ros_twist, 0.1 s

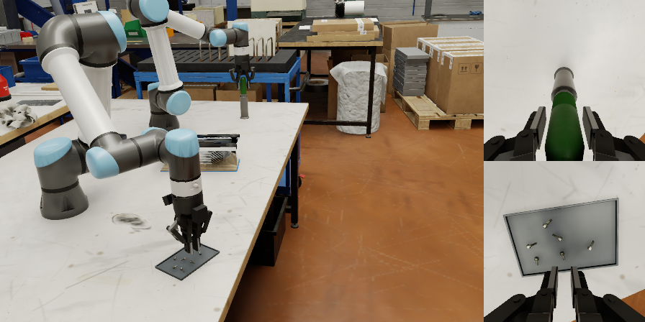R 589 -642 66, 0 0 -100, 53 85 0, 15. L 416 630 175, 1 0 -100, 87 50 1, 42. Camera 982 -1583 703, -24 89 -38, 97 24 -4

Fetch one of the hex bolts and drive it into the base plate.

right_twist: {linear: {x: 0.014, y: 0.002, z: -0.019}, angular: {x: 0.00, y: 0.04, z: 0.57}}
right_gripper: {position: 0.009}
left_twist: {linear: {x: -0.001, y: 0.001, z: 0.000}, angular: {x: 0.00, y: 0.00, z: 0.00}}
left_gripper: {position: 0.042}
